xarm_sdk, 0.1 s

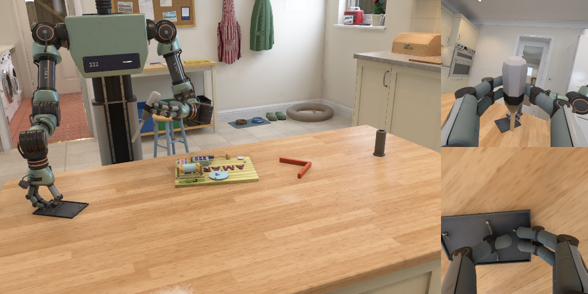R 557 -293 7, 0 -1 -100, -58 -82 1, 7, tips 0 -13 129, 12 11 131, -12 12 131. L 499 95 297, 34 -89 31, -94 -30 17, 27, tips 0 22 144, 12 -23 146, -12 -22 146. Base. Camera 1845 -94 617, -89 29 -34, 32 95 -4
right.set_servo_cartesian([557.1, -292.7, 7.0, 179.7, -0.3, -35.1])
right.set_gripper_position(48)
right.move_thumb(0.0, -12.8, 129.2)
right.move_index(11.5, 11.0, 130.7)
right.move_middle(-11.5, 11.8, 130.9)
left.set_servo_cartesian([498.6, 95.1, 297.5, 29.6, -69.4, 79.9])
left.set_gripper_position(183)
left.move_thumb(0.0, 21.7, 144.4)
left.move_index(11.5, -22.7, 146.3)
left.move_middle(-11.5, -22.3, 146.3)
base.move(0.0, 0.0, 0.0)

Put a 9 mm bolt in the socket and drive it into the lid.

right.set_servo_cartesian([559.2, -290.8, 8.0, 179.7, -0.3, -35.1])
right.move_thumb(0.0, -12.9, 129.2)
right.move_index(11.5, 11.3, 130.9)
right.move_middle(-11.5, 12.1, 131.0)
left.set_servo_cartesian([498.5, 94.8, 298.2, 29.5, -69.3, 80.0])
left.set_gripper_position(84)
left.move_thumb(0.0, -9.3, 129.3)
left.move_index(11.5, 2.3, 136.7)
left.move_middle(-11.5, 3.0, 136.2)
